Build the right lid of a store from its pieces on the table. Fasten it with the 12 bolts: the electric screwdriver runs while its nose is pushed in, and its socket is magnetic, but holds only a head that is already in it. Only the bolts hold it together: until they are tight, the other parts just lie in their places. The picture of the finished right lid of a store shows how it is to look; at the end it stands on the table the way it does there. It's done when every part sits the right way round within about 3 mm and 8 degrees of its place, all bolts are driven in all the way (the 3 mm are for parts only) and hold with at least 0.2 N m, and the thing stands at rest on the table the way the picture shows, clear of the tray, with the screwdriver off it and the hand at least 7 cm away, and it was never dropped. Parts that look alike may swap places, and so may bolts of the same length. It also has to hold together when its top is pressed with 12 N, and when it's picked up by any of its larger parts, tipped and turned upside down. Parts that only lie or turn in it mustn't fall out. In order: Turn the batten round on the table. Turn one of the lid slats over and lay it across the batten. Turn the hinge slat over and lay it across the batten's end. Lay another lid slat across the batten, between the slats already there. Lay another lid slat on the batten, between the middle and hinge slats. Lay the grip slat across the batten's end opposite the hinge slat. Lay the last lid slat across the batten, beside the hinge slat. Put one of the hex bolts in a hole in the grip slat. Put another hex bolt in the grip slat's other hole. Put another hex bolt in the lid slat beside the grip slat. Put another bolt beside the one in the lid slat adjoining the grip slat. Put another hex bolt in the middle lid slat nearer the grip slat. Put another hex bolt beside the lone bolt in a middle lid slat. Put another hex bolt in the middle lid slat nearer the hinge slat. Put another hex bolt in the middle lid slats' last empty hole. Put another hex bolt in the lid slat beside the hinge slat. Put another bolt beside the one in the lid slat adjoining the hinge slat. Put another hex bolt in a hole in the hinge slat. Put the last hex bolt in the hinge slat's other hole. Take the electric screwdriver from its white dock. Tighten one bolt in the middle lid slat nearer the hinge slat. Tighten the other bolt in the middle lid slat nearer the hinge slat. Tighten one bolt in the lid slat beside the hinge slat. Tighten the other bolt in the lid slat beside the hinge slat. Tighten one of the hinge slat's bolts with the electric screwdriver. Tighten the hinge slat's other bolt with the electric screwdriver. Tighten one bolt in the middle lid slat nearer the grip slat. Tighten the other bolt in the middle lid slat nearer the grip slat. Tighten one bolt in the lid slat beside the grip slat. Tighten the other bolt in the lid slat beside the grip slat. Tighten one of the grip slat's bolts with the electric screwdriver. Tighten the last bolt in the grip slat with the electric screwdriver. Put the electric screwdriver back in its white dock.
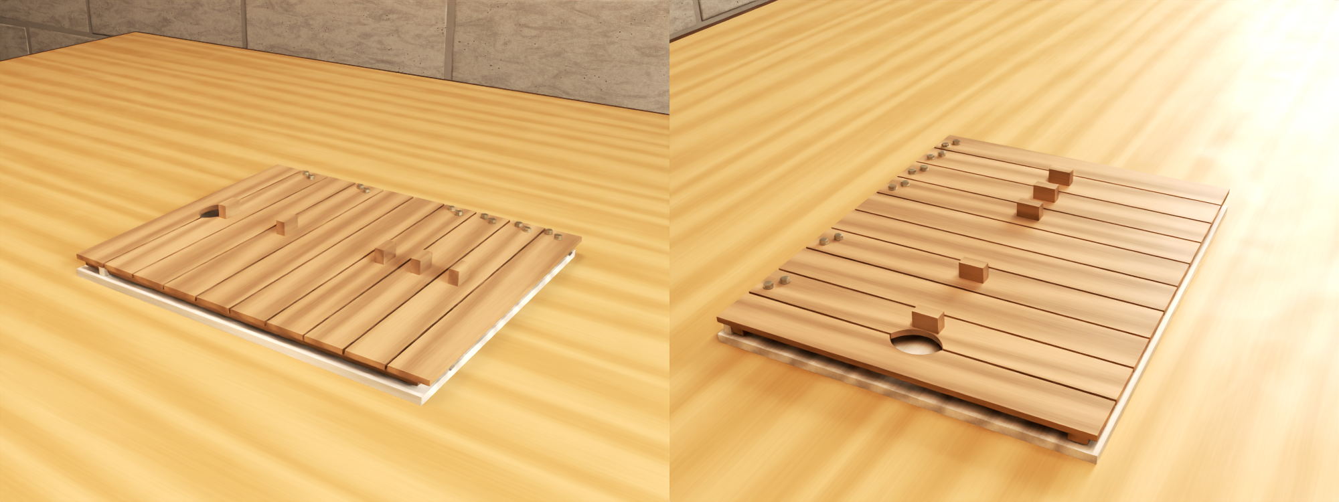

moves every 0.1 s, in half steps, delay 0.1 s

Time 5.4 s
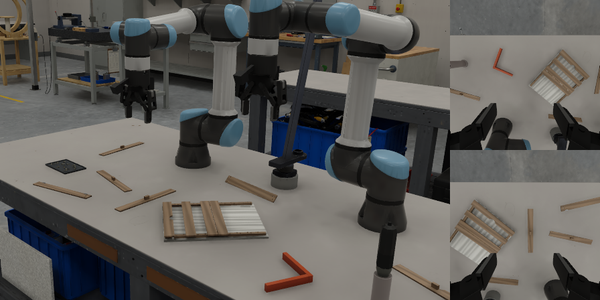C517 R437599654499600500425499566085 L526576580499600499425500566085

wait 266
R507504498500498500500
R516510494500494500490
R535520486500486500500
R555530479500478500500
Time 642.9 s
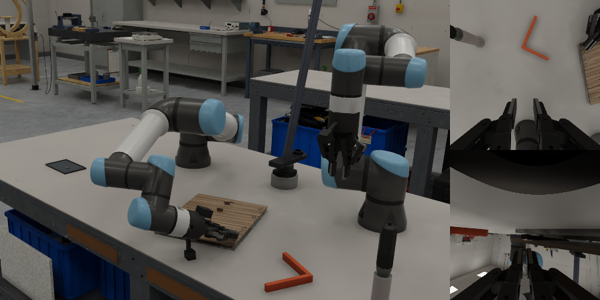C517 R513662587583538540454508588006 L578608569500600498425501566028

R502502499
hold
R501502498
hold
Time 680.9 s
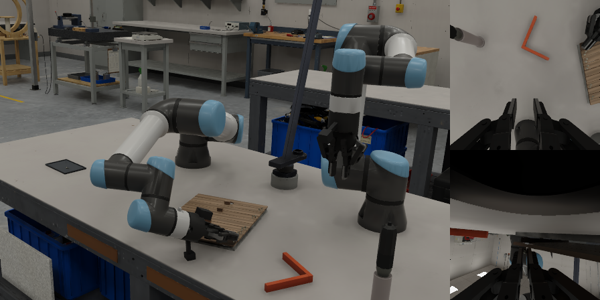C517 R513663587584537540454509588006 L578608569500600498425501566028

hold
hold
hold
hold
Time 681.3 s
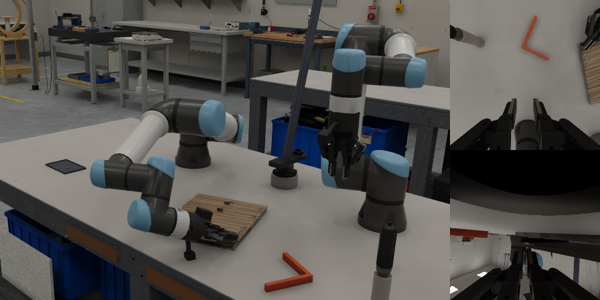C517 R513663587584538540454509588006 L578608569500600498425501566028

hold
hold
hold
hold
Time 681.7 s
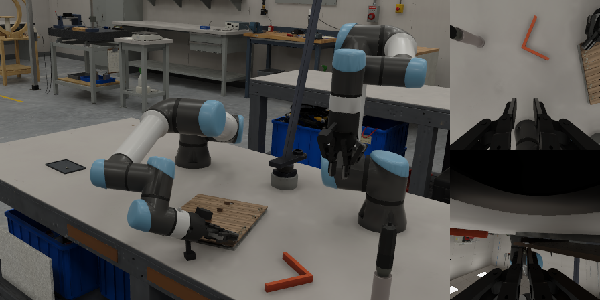C517 R513663587584538540454509588006 L578608569500600498425501566028

hold
hold
hold
hold
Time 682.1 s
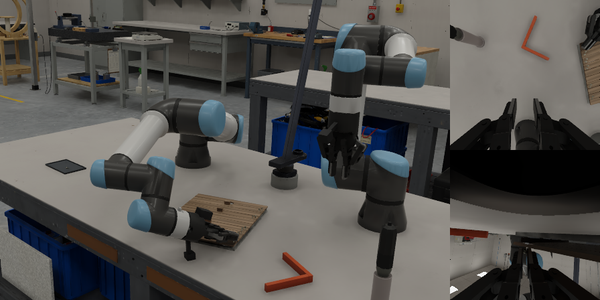C517 R513663587584538540454509588006 L578608569500600498425501566028

hold
hold
hold
hold
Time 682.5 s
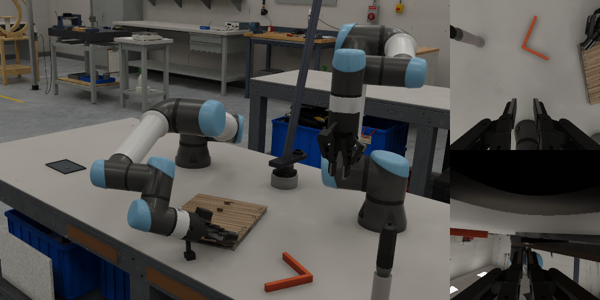C517 R513663587584538540454509588006 L578608569500600498425501566028

hold
hold
hold
hold
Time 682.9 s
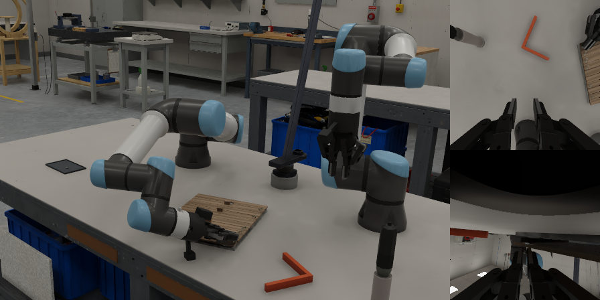C517 R513663587584538540454509588006 L578608569500600498425501566028

hold
hold
hold
hold
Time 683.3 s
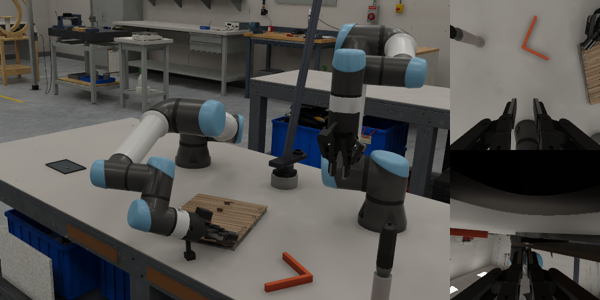C517 R513663587584538540454509588006 L578608569500600498425501566028

hold
hold
hold
hold
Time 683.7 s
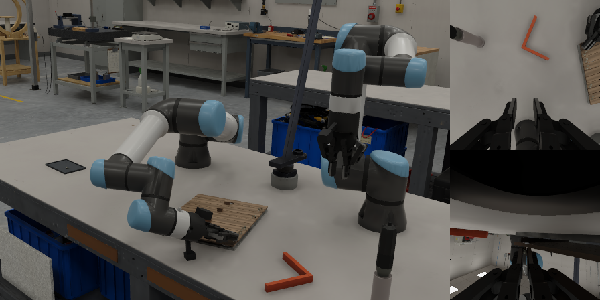C517 R513663587584538540454509588006 L578608569500600498425501566028

hold
hold
hold
hold
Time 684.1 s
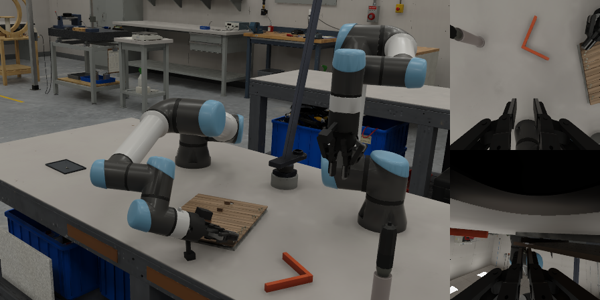C517 R513663587584538540454509588006 L578608569500600498425501566028

hold
hold
hold
hold
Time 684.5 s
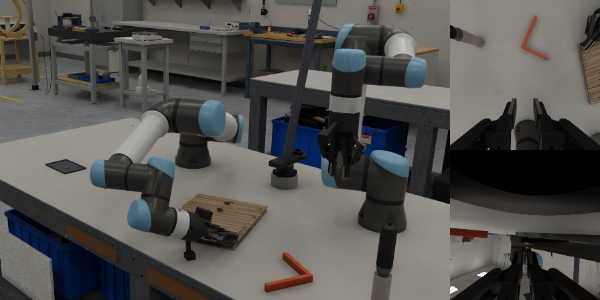C517 R513663587584538540454509588006 L578608569500600498425501566028

hold
hold
hold
hold
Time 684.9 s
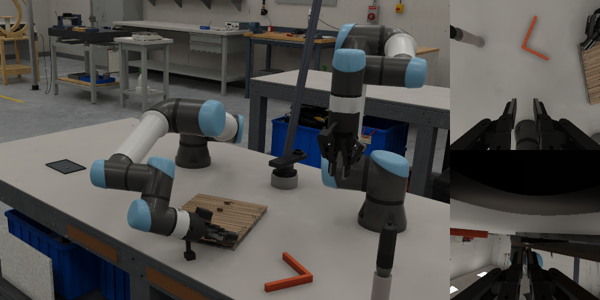C517 R513663587584538540454509588006 L578608569500600498425501566028

hold
hold
hold
hold
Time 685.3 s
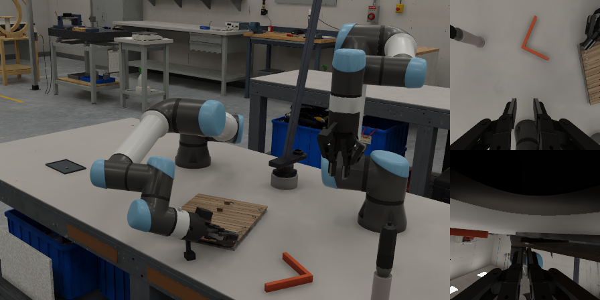C517 R513663587584538540454509588006 L578608569500600498425501566028

hold
hold
hold
hold
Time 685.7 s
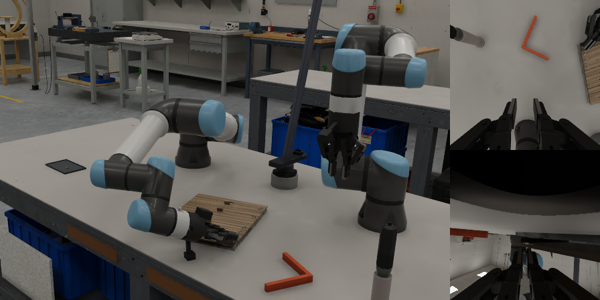C517 R513663587584538540454509588006 L578608569500600498425501566028

hold
hold
hold
hold
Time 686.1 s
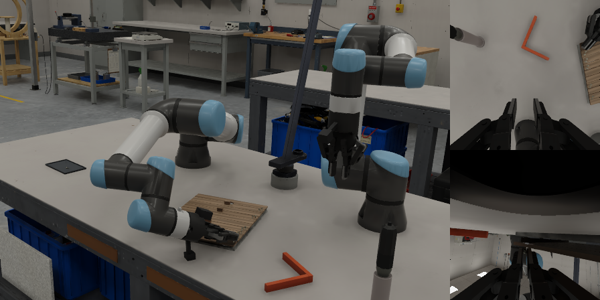C517 R513663587584538540454509588006 L578608569500600498425501566028

hold
hold
hold
hold
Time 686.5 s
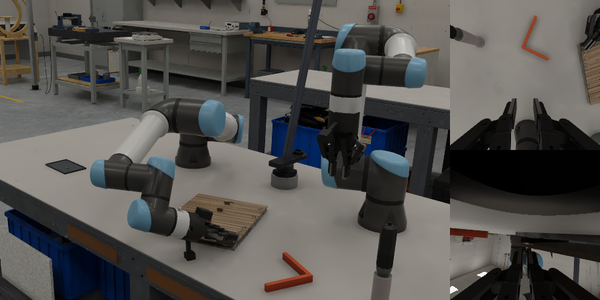C517 R513663587584538540454509588006 L578608569500600498425501566028

hold
hold
hold
hold
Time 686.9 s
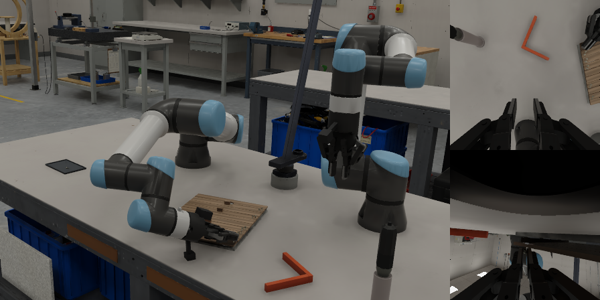C517 R513663587584538540454509588006 L578608569500600498425501566028

hold
hold
hold
hold
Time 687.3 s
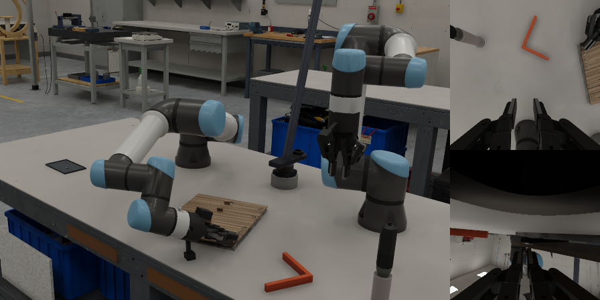C517 R513663587584538540454509588006 L578608569500600498425501566028

hold
hold
hold
hold
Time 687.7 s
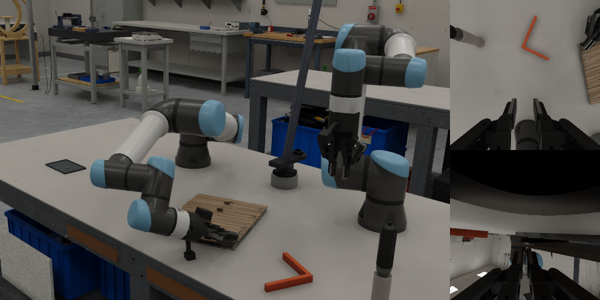C517 R513663587584538540454509588006 L578608569500600498425501566028

hold
hold
hold
hold
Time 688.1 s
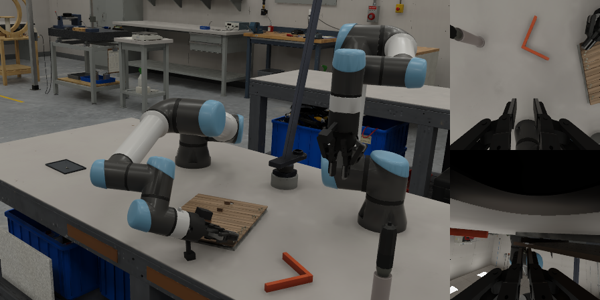C517 R513663587584538540454509588006 L578608569500600498425501566028

hold
hold
hold
hold
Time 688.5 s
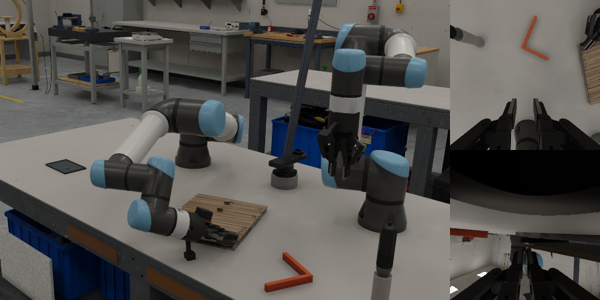C517 R513663587584538540454509588006 L578608569500600498425501566028

hold
hold
hold
hold
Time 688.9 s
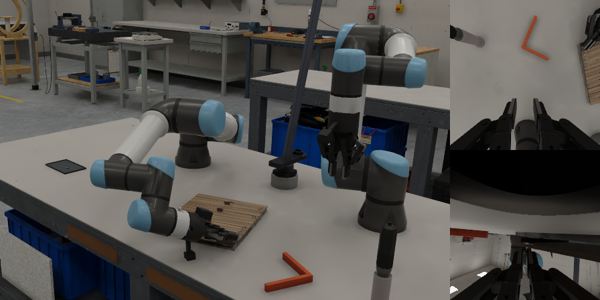C517 R513663587584538540454509588006 L578608569500600498425501566028

hold
hold
hold
hold
hold
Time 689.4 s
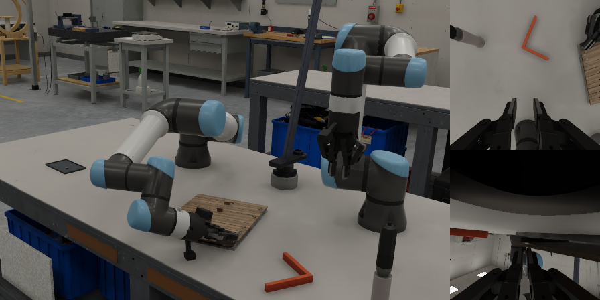C517 R513663587584538540454509588006 L578608569500600498425501566028

hold
hold
hold
hold
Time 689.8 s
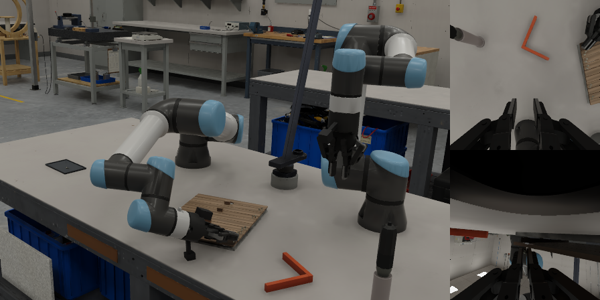C517 R513663587584538540454509588006 L578608569500600498425501566028

hold
hold
hold
hold
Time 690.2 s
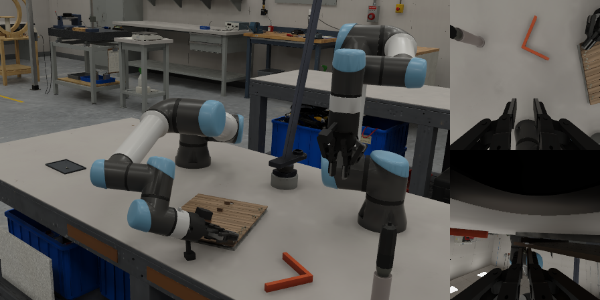C517 R513663587584538540454509588006 L578608569500600498425501566028

hold
hold
hold
hold
